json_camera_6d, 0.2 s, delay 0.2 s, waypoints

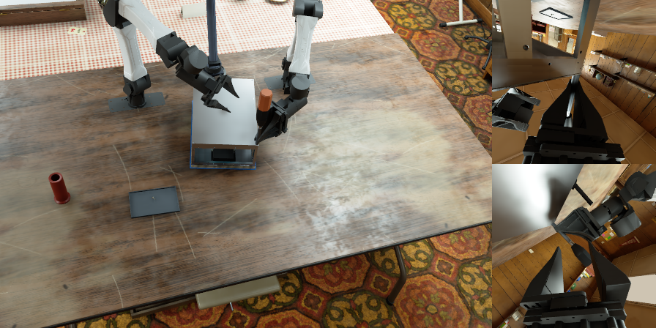R -44 -188 1540, 82 50 29, 51 -86 5, 49. L 39 -79 1572, -71 57 -41, 70 59 -39, 10. Camera 2071, 9 -62 -78
{"right": {"position": [-0.044, -0.188, 1.540], "rotation": [-0.275, -0.110, 0.955, 0.510, -0.859, 0.048], "gripper": 0.049}, "left": {"position": [0.039, -0.079, 1.572], "rotation": [-0.020, 0.564, 0.826, 0.704, 0.594, -0.389], "gripper": 0.010}}

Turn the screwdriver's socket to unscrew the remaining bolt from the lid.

{"right": {"position": [-0.035, -0.179, 1.526], "rotation": [-0.273, 0.121, 0.954, 0.332, -0.919, 0.212], "gripper": 0.056}, "left": {"position": [0.039, -0.079, 1.573], "rotation": [-0.010, 0.566, 0.824, 0.701, 0.592, -0.398], "gripper": 0.000}}
